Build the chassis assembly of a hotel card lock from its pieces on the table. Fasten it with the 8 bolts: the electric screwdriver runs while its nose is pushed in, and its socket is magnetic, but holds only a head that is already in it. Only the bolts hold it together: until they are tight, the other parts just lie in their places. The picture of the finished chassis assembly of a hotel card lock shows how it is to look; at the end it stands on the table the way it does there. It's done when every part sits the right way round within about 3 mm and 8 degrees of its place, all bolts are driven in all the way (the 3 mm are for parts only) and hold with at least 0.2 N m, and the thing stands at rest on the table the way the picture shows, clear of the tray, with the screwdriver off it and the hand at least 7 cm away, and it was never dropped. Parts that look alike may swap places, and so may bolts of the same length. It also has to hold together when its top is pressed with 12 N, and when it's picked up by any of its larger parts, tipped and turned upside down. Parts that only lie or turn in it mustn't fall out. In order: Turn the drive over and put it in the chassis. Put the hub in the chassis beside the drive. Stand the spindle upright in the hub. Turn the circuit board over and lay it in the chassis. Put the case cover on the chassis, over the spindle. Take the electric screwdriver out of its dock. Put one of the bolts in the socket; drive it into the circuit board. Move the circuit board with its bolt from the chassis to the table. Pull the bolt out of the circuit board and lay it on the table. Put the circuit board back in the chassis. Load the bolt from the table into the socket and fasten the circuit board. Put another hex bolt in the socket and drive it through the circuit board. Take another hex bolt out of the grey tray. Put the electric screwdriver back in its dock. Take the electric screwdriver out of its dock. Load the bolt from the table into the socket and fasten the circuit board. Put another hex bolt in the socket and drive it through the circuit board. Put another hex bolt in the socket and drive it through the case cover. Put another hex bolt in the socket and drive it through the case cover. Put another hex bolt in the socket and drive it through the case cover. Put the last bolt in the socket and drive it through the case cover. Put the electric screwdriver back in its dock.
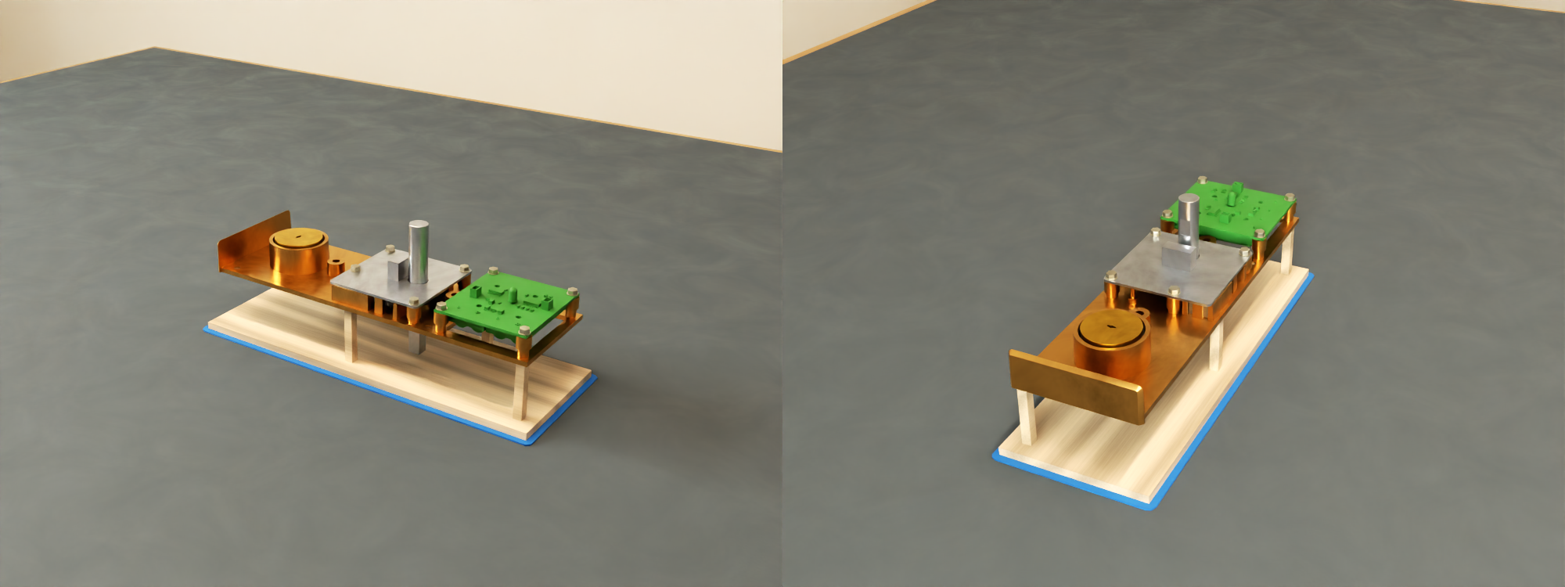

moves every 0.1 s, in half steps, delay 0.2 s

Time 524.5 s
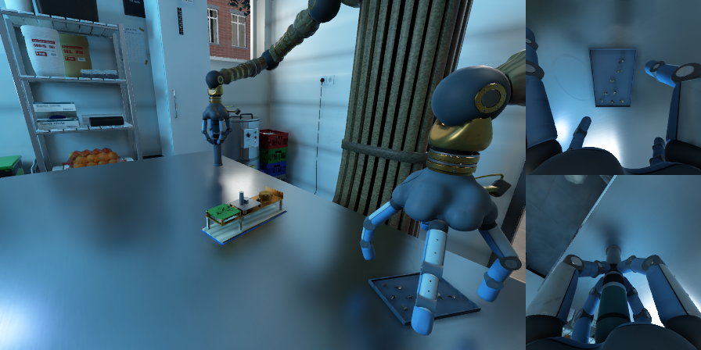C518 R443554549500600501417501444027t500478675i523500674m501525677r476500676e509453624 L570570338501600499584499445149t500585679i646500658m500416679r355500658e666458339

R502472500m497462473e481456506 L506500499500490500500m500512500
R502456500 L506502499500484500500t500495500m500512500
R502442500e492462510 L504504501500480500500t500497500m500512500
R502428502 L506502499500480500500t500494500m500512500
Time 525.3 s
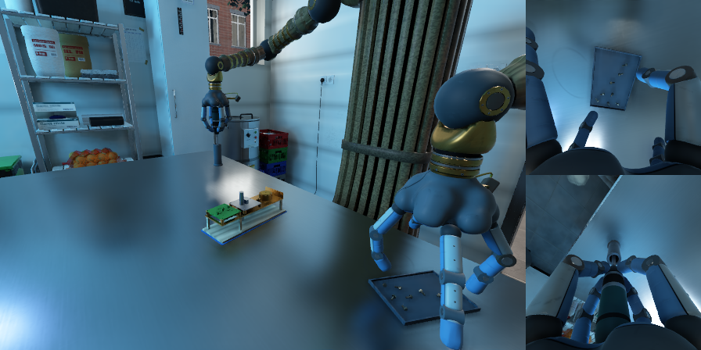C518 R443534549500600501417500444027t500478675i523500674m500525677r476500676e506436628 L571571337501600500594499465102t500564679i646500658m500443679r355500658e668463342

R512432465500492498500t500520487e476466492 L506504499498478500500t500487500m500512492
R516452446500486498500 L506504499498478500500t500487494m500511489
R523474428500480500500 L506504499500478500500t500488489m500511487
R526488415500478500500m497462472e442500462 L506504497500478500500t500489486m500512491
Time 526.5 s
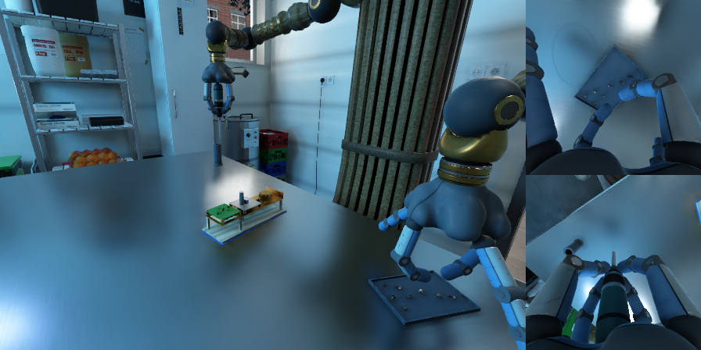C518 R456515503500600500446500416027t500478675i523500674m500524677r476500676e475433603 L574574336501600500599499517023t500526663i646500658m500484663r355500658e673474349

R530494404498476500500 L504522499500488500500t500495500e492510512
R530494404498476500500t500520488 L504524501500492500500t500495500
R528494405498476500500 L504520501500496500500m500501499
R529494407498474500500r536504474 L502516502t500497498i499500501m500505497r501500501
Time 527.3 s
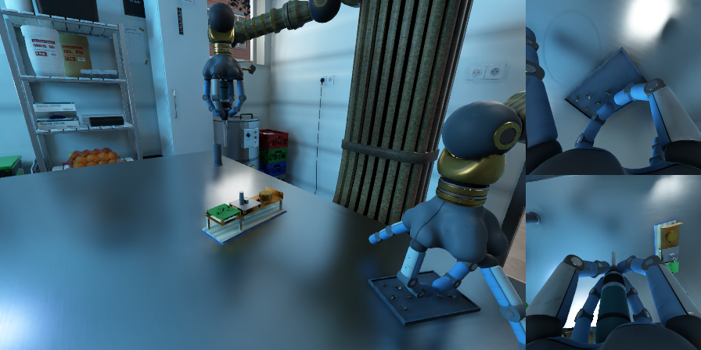C518 R468514460500600500481500402027t500478675i522500675m500525677r476500676e454436561 L574581336501600500596499529002t500514660i642500661m500492659r358500661e672477353

R527494419498478500500 Li507500494m500491506r493500495
R522494433498482500500 Lt500502503r493500494
R515494452498488500500
R511496471498492500500r537505474e499494464 Lr499500499
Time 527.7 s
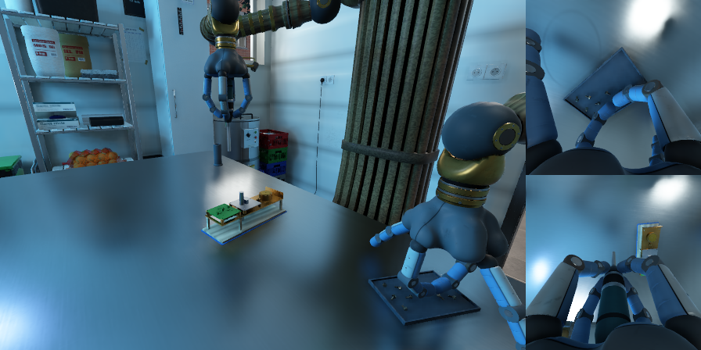C518 R473513441500600500498500400027t500478675i522500674m500524677r476500676e450436541 L574581336501600500596499529006t500513662i644500659m500488662r355500659e672478352

R504496489
hold
hold
R501496504
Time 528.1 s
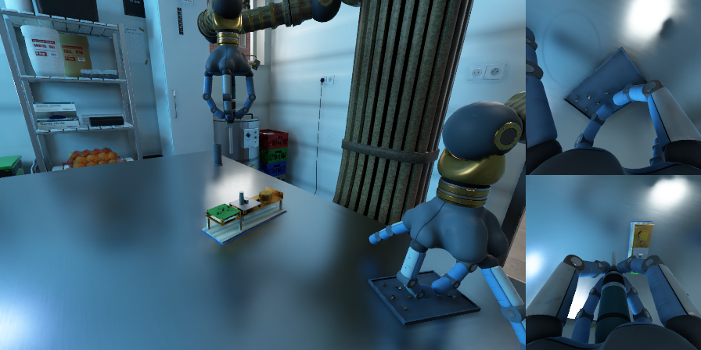C518 R475513435500600500503500400027t500478675i522500674m500525677r476500676e450435537 L574581336501600500596499529008t500514663i646500658m500486663r354500657e672477353

Rt500519488
hold
hold
hold
hold
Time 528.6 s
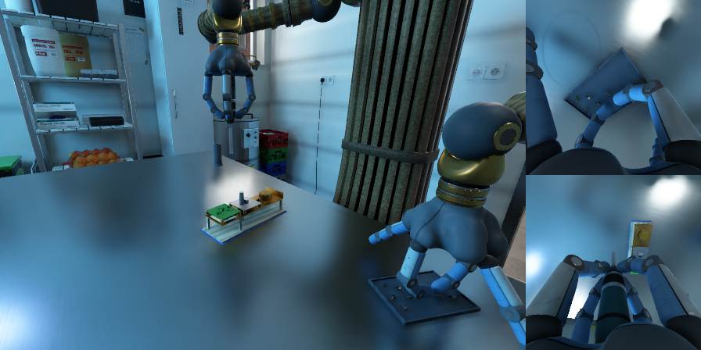C518 R475513435500600500503500400027t500478675i522500674m500524677r476500676e450436537 L574581336501600500596499529008t500514663i646500658m500486663r354500657e672477353

Rr537505473
hold
hold
Rm497461470
hold
Ri473502482
hold
hold
Rm496460470
hold
hold
hold
Ri473502483
hold
hold
hold
hold
Rt499518489
Rt499518489
Rt499518489
Rt499518489
Rt499518489
Rt499518489
Rt499518489m496460469
Rt499518489r538506472
Rt499518489
Rt499518489
Rt499518489
Rt499518489
Rt499518489
Rt499518489
Rt499518489
Rt499518489
Rt499518489
Rt499518489
Rt499518489
Rt499518489
Rt499518489
Rt499518489
Ri474502484
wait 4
Rt499518490
Rt499518489m496459468
Rt499518489
Rt499518489
Rt499518489
Rt499518489
Rt499518489
Rt499518489
Rt499518489
Rt499518489
Rt499517489
Rt499517489r538507471
Rt499517489
Rt499517490
Rt499517490
Rt499517489
Rt499517489
Rt499517490
Rt499517490
Rt499517490
Rt499517490r539506471
Rt499517490
Rt499517490
Rt499517490 L499498506
Rt499517490 L498500511
Rt499517490 L495502517498500500500
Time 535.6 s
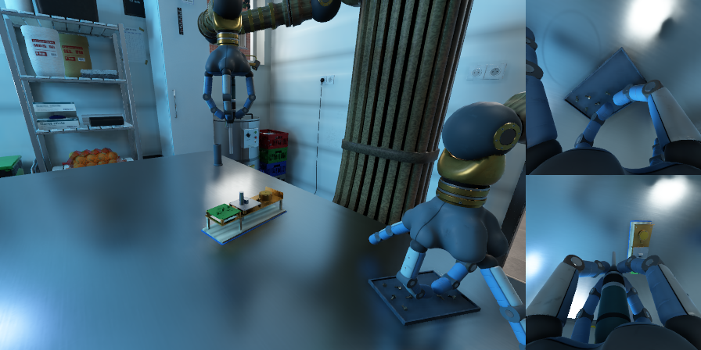C518 R475513435500600500503500400027t500478676i522500675m500524677r476500676e450435537 L574581336501600500596499529008t500514663i646500658m500486663r354500657e672477353

Rt499517490i475502485 L494502522
Rt499517490 L495504517
Rt499517490 L500508508
Rt499517490 L501508504
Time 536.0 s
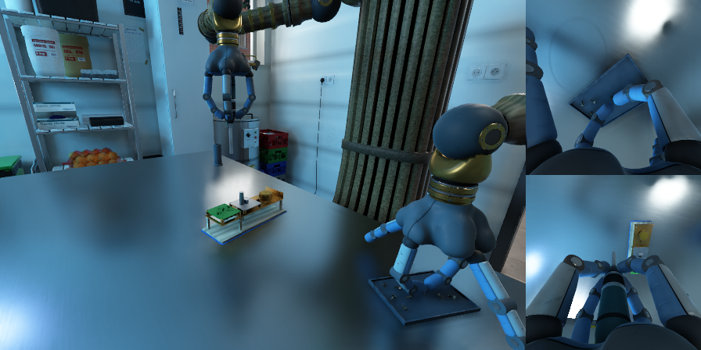C518 R475513435500600500503500400027t500478676i523500675m500524677r476500676e450435537 L573582339501600500596499529008t500514663i646500658m500486663r354500657e672479354

Rt499517490 L500506502
Rt499517490
Rt499517490
Rt499517490
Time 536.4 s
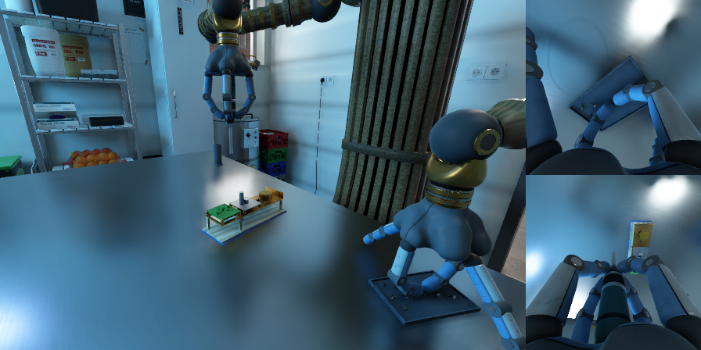C518 R475513435500600500503500400027t500478676i523500675m500524677r476500676e450436537 L573584339501600500596499529008t500514663i646500658m500486663r354500657e671479354

Rt499517490
Rt499517490
Rt499517490
Rt499517490
Rt499517490
Rt499517490m496459467
Rt499517490
Rt499517490
Rt499517490m496459468
Rt499517490
Rt499517490
Rt499517490
Rt499517490r539507470
Rt499517490
Rt499517490
Rt499517490
Rt499517490
Rt499517490
Rt499517490
Rt499517490 Lt500495500m500504500
Rt499517490 Lm500505500
Rt499516490 Lt500495500m500505500
Rt499516490 Lt500496500m500505500
Rt499516490 Lt500500499i499500501m500501498r502500502
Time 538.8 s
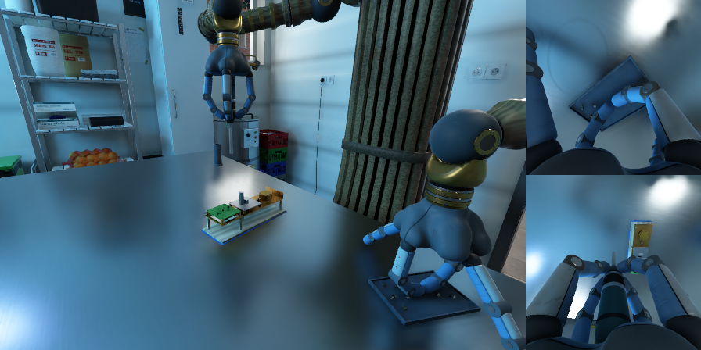C518 R475513435500600500503500400027t500478676i523500675m500524677r476500676e450436537 L573584339501600500596499529000t500509663i646500658m500490663r354500657e671479354

Rt499516490 Li497500503r504500503
Rt499516490 Li496500504r504500504
Rt499516490 Li496500503r503500503
Rt499516490 L500496502i498500501r502500502
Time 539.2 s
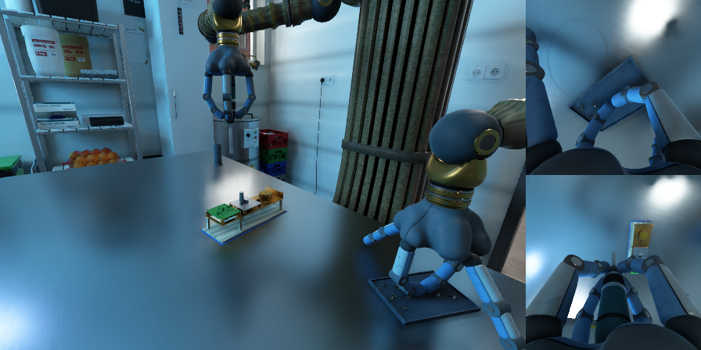C518 R475513435500600500503500400027t500478676i523500675m500524677r476500676e450436537 L573584339501600500596499529000t500510663i644500660m500490663r357500660e671479354

Rt499516490 L500490502m500501500r501500500
Rt499516490 L502488502i499500501r499500499
Rt499516490i476503485 L502492502r500500499
Rt499516490 Lr501500501
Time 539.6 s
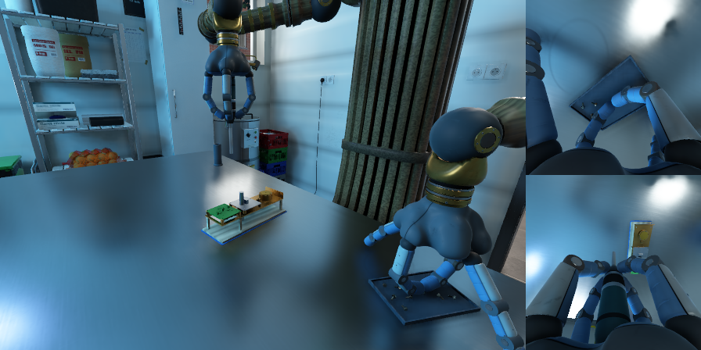C518 R475513435500600500503500400027t500478676i523500675m500524677r476500676e450435537 L573582339501600500596499529000t500510663i641500661m500490663r359500661e672479354

Rt499516490
Rt499516490
Rt499516491
Rt499516491
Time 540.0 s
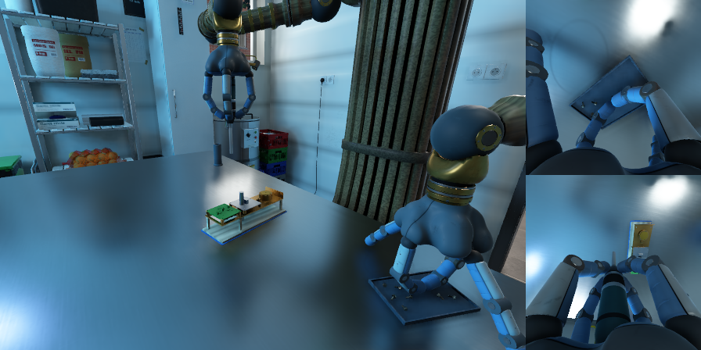C518 R475513435500600500503500400027t500478676i523500675m500524677r476500676e450436537 L573582339501600500596499529000t500510662i640500663m500490663r359500662e672479354

Rt499516491
Rt499516490m495459467
Rt499516490
Rt499516491 L500498500t500501500i502500498m500499500r499500499
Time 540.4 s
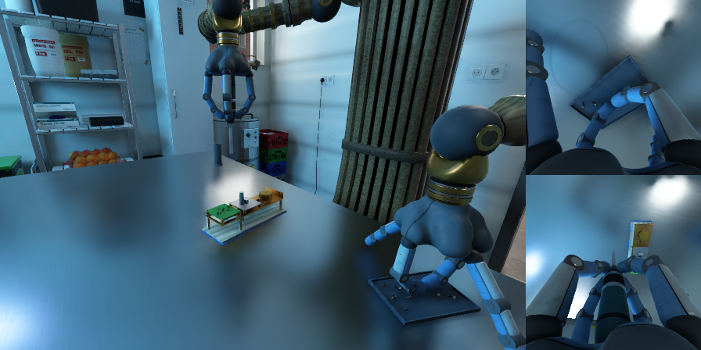C518 R475513435500600500503500400027t500478676i523500675m500524677r476500676e450436537 L573582339501600500596499529000t500510662i640500663m500490663r360500662e672479354

Rt499516491 L502496498t500503500i504500496m500497500r496500497
Rt499516491 L503494493t500504500i506500495m500496500r495500495
Rt499516491 L504492491r496500496
Rt499516491 L506492489
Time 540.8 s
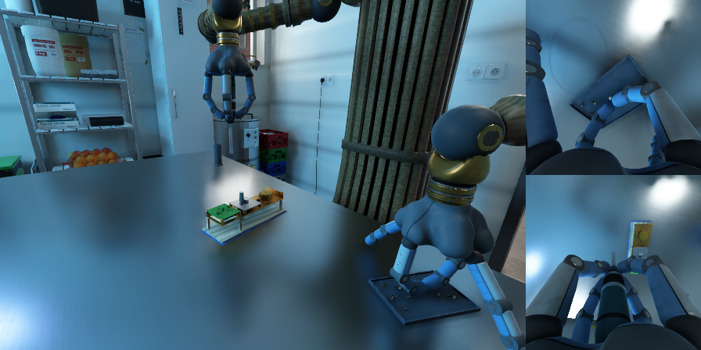C518 R475513435500600500503500400027t500478676i523500675m500524677r476500676e450436537 L573582338501600500596499529004t500512662i643500659m500488662r357500660e672478354

Rt499516491 L506492489
Rt499516491r540507470 L503494493
Rt499516491i476503486 L502496498
Rt499516491
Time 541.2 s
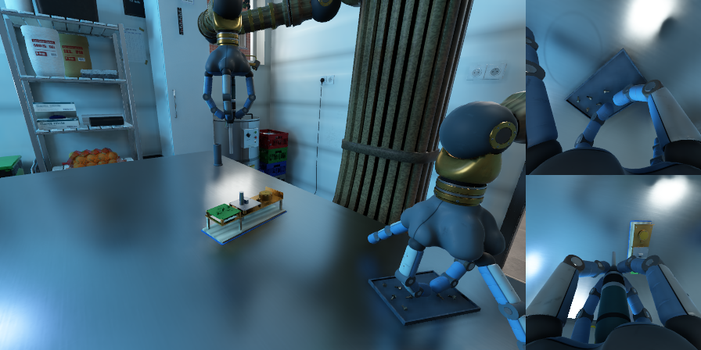C518 R475513435500600500503500400027t500478676i523500675m500524677r476500676e450436537 L574581336501600500596499529007t500514662i646500657m500487663r354500657e672477353

Rt499516490m495459468r539507470 L500496502
Rt499516490
Rt499516490
Rt499516491
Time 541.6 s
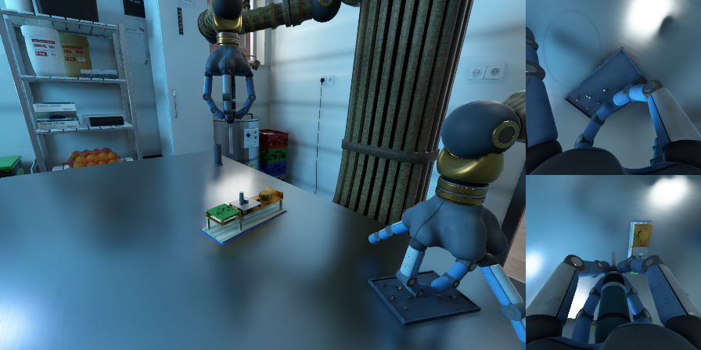C518 R475513435500600500503500400027t500478676i523500675m500524677r476500676e450436537 L574580336501600500596499529007t500514662i646500657m500487663r354500657e672477353

Rt499516491
Rt499516491
Rt499516491
Rt499516491
Rt499516491
Rt499516491
Rt499516490
Rt499516490
Rt499516490
Rt499516491
Rt499516491
Rt499516491
Rt499516491
Rt499516491
Rt499516490
Rt499516490
Rt499516490
Rt499516491
Rt499516491
Rt499516491
Rt499516490
Rt499516490
Rt499516490
Rt499516491
Rt499516491
Rt499516491
Rt499516490
Rt499516490
Rt499516490m495459467 L500498502500498500500
Rt499516490 L500498502500496500500
Rt499516491 L503496504500492500500
Rt499516491m495459468r539508470 L503492506500484500500
Rt498516491 L501490506500478500500
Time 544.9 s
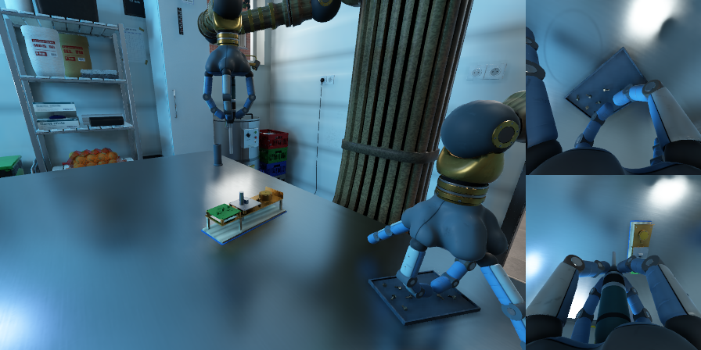C518 R475513435500600500503500400027t500478676i523500675m500524677r476500676e450436537 L574580336501600500595499532007t500514662i646500657m500487663r354500657e673478354

Rt498516491 L503490506498474500500
Rt498516491 L503488506498470500500
Rt498516490i477503486 L502486508500468500500
Rt498516490 L503488507500468500500
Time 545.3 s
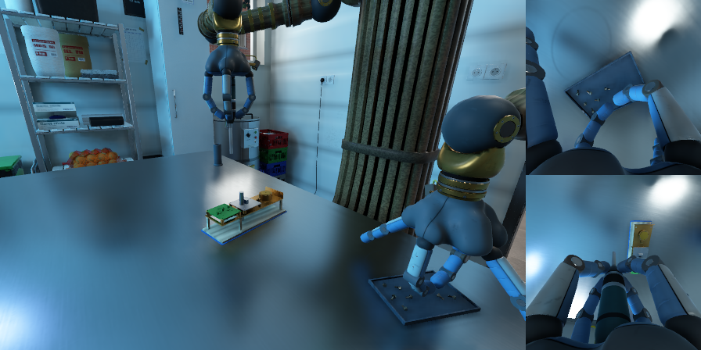C518 R475513435500600500503500400027t500478676i523500675m500524677r476500676e450436537 L574578337501600500586500550007t500514662i646500657m500487663r354500657e674481357

Rt498516491 L503488507500468500500e500516512
Rt498516491 L503488507500468500500
Rt498516491 L503496507500470500500
Rt498516491 L503504507500476500500
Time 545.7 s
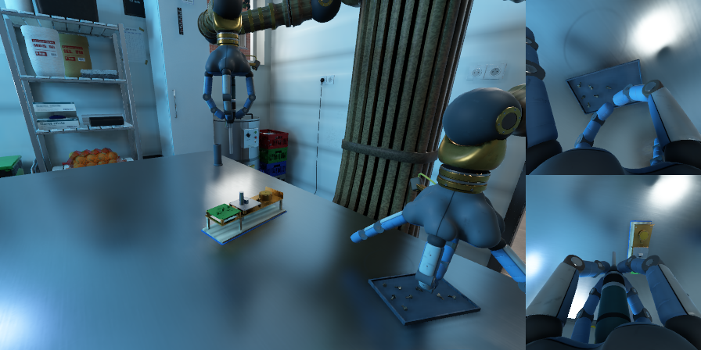C518 R475513435500600500503500400027t500478676i523500675m500525677r476500676e450436537 L575576338501600500571500570007t500514662i646500657m500487663r354500657e676485361

Rt498516491 L501512506500484500500
Rt498516491 L501516504500488500500
Rt498516491 L501518504
Rt498516491 L502514502
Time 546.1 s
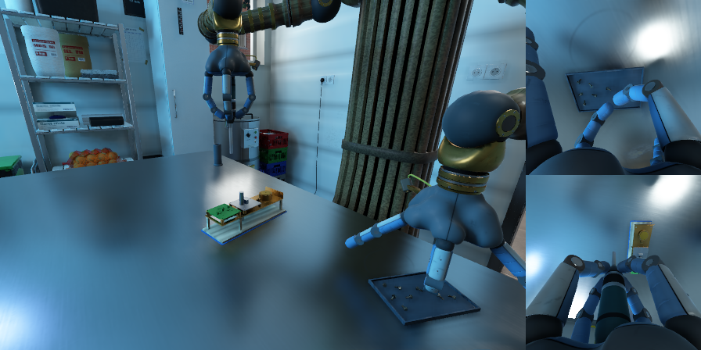C518 R475513435500600500503500400027t500478676i523500675m500525677r476500676e450436537 L575578338500600501560499580007t500514662i646500657m500487663r354500657e675489365

Rt498516491 L502508500
Rt498516491
Rt498516491
Rt498516491
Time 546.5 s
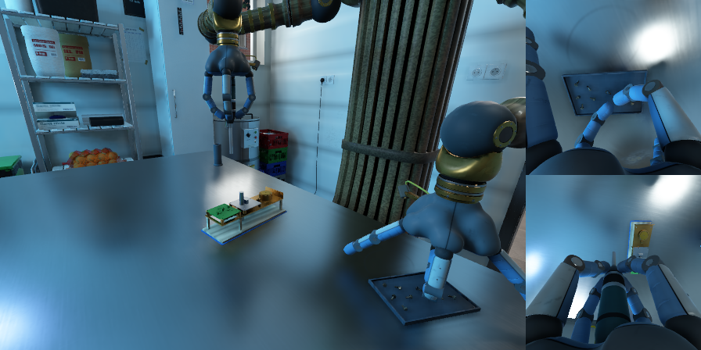C518 R475513435500600500503500400027t500478676i523500675m500525677r476500676e450436537 L575581338501600501560499580007t500514662i646500657m500487663r354500657e675489365

Rt498516491
Rt498516491
Rt498516491
Rt498516491
Rt498516490
Rt498516490
Rt498516491
Rt498516491
Rt498516491
Rt498516490i477503487
Rt498516490
Rt498516490
Rt498516491
Rt498516491
Rt498516490
Rt498516490
Rt498516491
Rt498516491
Rt498516491
Rt498516491
Rt498516491
Rt498516490
Rt498516490
Rt498516491
Rt498516491
Rt498516491
Rt498516490
Rt498516490
Rt498516490
Rt498516491 L497498505
Rt498516491 L492500510
Rt498516491 L488502512
Rt498516490 L487506515
Rt498516490 L489508514
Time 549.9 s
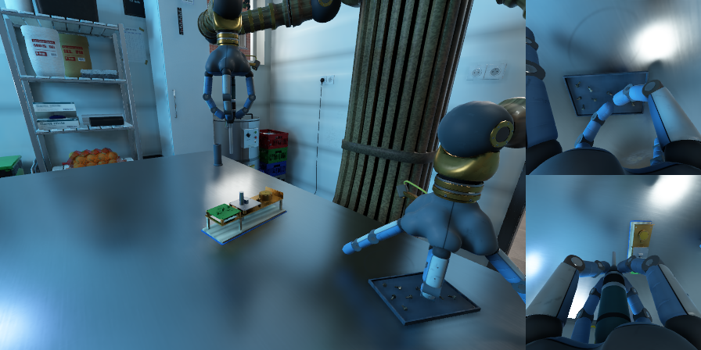C518 R475513435500600500503500400027t500478676i523500675m500525677r476500676e450436537 L574581339501600500560499580007t500514662i646500657m500487663r354500657e674490365

Rt498516490 L494508509
Rt498516491 L498506502
Rt498516491 L502504502
Rt498516491 L502502502
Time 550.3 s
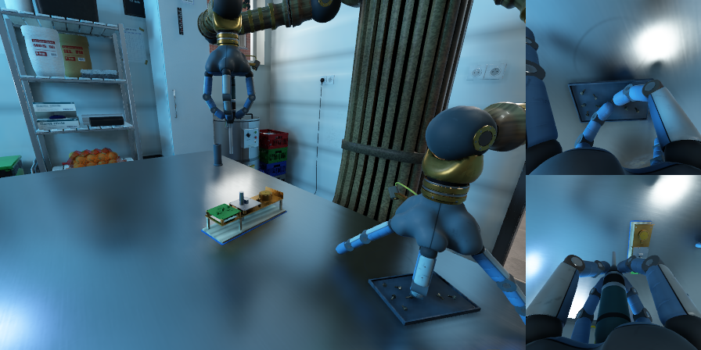C518 R475513435500600500503500400027t500478676i523500675m500525677r476500676e450436537 L572583341501600501560499580007t500514662i646500657m500487663r354500657e672491366

Rt498516490
Rt498516490
Rt498516490
Rt498516490
Rt498516491
Rt498516491
Rt498516491
Rt498516490
Rt498516490
Rt498516490
Rt498516490
Rt498516491
Rt498515491
Rt498515490
Rt498516490
Rt498516490m495459467
Rt498516491
Rt498516491
Rt498516491m495459468
Rt498516491
Rt498516490m495459467 Lt500495500m500505500
Rt498516490
Rt498516490 Lt500495500m500505500
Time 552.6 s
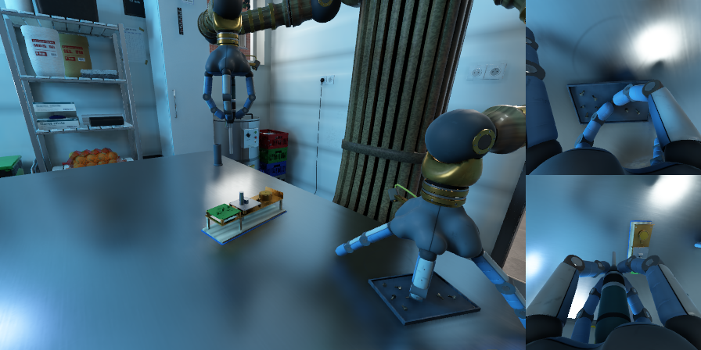C518 R475513435500600500503500400027t500478676i523500675m500524677r476500676e450436537 L572584341501600500560499580007t500513662i646500657m500487663r354500657e672492366

Rt498516491 Lt500501500m500501500
Rt498515491m495459468 Lt500500499i498500502m500501498r502500502
Rt498515491 Li496500503r503500503
Rt498516490m495459467 Lt500498500i497500503m500502499r503500503
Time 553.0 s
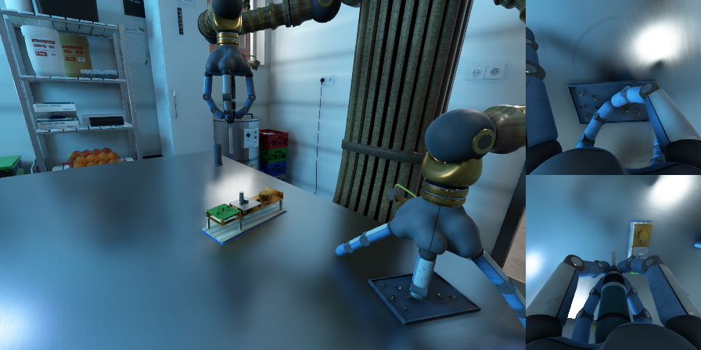C518 R475513435500600500503500400027t500478676i523500675m500525677r476500676e450436537 L572584341501600500560499580000t500510663i646500657m500490663r354500657e672492366

Rt498516491 Li498500502r504500503
Rt498515491i478503487 L500496502i497500502
Rt498515491m495459468 L500490502t500499499i499500500r502500502
Rt498515491 L500488502i500500499
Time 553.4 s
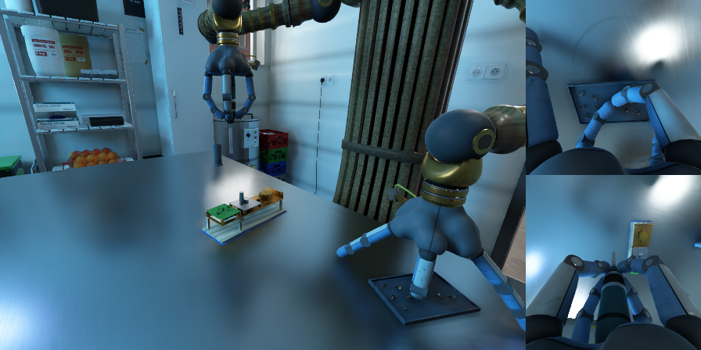C518 R475513435500600500503500400027t500478676i523500675m500524677r476500676e450436537 L572584341501600501560499580000t500510663i643500660m500490663r359500661e672491366

Rt498516491m495459467 Li500500501
Rt498516491
Rt498515491
Rt498516490
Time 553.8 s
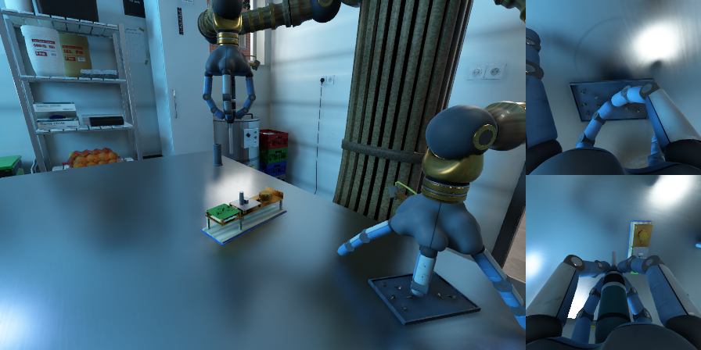C518 R475513435500600500503500400027t500478676i523500675m500524677r476500676e450436537 L572582341501600500560499580000t500510663i642500661m500490663r360500662e672491366

Rt498516490
Rt498516490 Li500500499
Rt498515491
Rt498515491 Li500500499
Rt498515491
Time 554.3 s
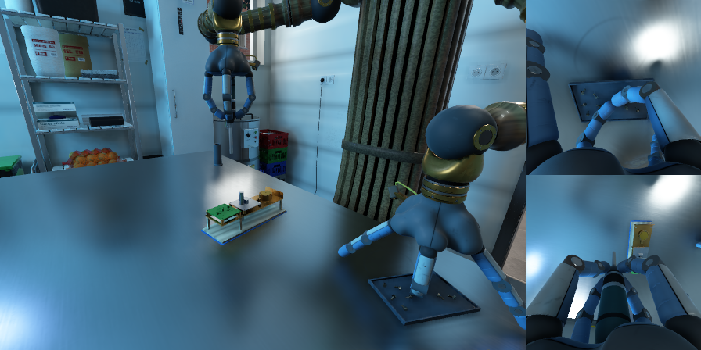C518 R475513435500600500503500400027t500478676i523500675m500524677r476500676e450436537 L572582341501600500560499580000t500510663i639500663m500490663r360500663e672491366

Rt498515491
Rt498515491 L502496502
Rt498515491 L503492504
Rt498515491 L508488511
Rt498515491 L517486525i500500501
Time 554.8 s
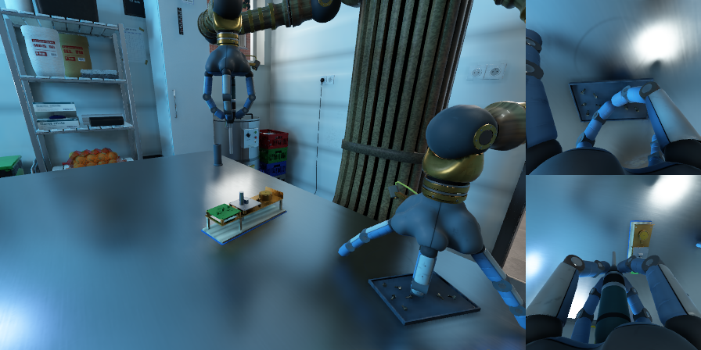C518 R475513435500600500503500400027t500478676i523500675m500524677r476500676e450436537 L572582341501600500560499580000t500510663i640500662m500490663r360500663e673491366

Rt498515491 L528488539m500501499e526494509
Rt498515491 L539494552
Rt498515491 L544498557e539486511
Rt498515491 L544498557t500498499e536462485
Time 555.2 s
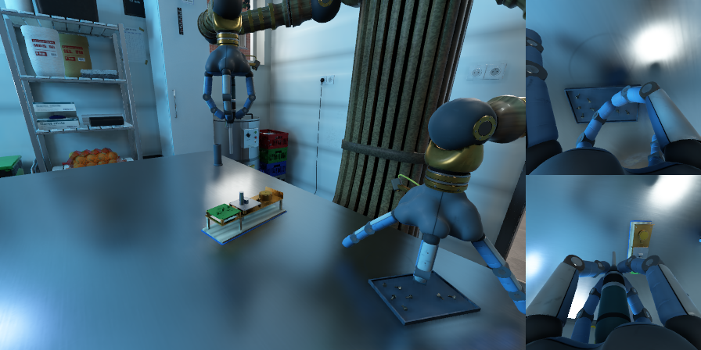C518 R475513435500600500503500400027t500478676i523500675m500524677r476500676e450436537 L578580349500600500560500580000t500510663i640500663m500490663r360500663e680490369

Rt498515491 L542498557e530444466
Rt498515491 L541498555e523438459
Rt498515491 L538502550e514450467
Rt498515491 L528510537
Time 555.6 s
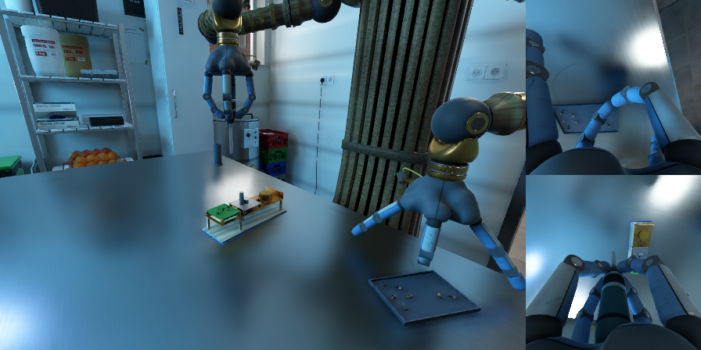C518 R475513435500600500503500400027t500478676i523500675m500524677r476500676e450436537 L587580361500600500560500580000t500509663i640500663m500490663r360500663e688479364

Rt498515491 L517516525
Rt498515491 L509518513
Rt498515491 L503514504
Rt498515491 L500508500
